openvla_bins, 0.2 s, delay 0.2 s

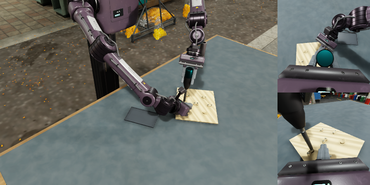R 257 65 1099, 71 3 70, 59 50 -63, 0. L 230 -53 1031, -19 97 12, -94 -22 27, 35. Base. Camera 772, -1 -77 -64

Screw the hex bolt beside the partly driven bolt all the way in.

128 128 128 128 128 128 0 128 126 127 128 128 128 0 128 128 128
